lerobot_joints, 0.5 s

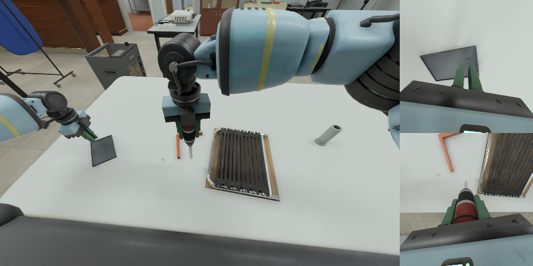R joints 138 2 -101 87 -68 82 68, 452 61 223, -4 0 -100, 22 -98 0, 37. L joints 105 66 -90 71 95 -75 -75, 531 526 49, 3 -11 -99, 98 20 0, 11. Torso joints 391. Base. Head 5 50. Camera 197 7 530, 64 5 -76, 8 -100 0
{"right_j1.pos": 137.5, "right_j2.pos": 2.3, "right_j3.pos": -101.3, "right_j4.pos": 86.8, "right_j5.pos": -67.7, "right_j6.pos": 82.1, "right_j7.pos": 68.0, "right_grip.pos": 33, "left_j1.pos": 105.2, "left_j2.pos": 66.0, "left_j3.pos": -90.3, "left_j4.pos": 70.8, "left_j5.pos": 95.2, "left_j6.pos": -75.2, "left_j7.pos": -75.0, "left_grip.pos": 10, "t1.pos": 391.1, "forward.pos": 0.0, "left.pos": 0.0, "turn_left.pos": 0.0, "pan.pos": 4.9, "tilt.pos": 49.7}

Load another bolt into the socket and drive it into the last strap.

{"right_j1.pos": 137.5, "right_j2.pos": 2.3, "right_j3.pos": -101.3, "right_j4.pos": 86.9, "right_j5.pos": -67.7, "right_j6.pos": 82.1, "right_j7.pos": 68.0, "right_grip.pos": 23, "left_j1.pos": 102.5, "left_j2.pos": 60.9, "left_j3.pos": -87.0, "left_j4.pos": 61.8, "left_j5.pos": 96.6, "left_j6.pos": -82.6, "left_j7.pos": -123.8, "left_grip.pos": 12, "t1.pos": 391.0, "forward.pos": 0.1, "left.pos": -0.1, "turn_left.pos": 0.0, "pan.pos": 4.8, "tilt.pos": 49.7}
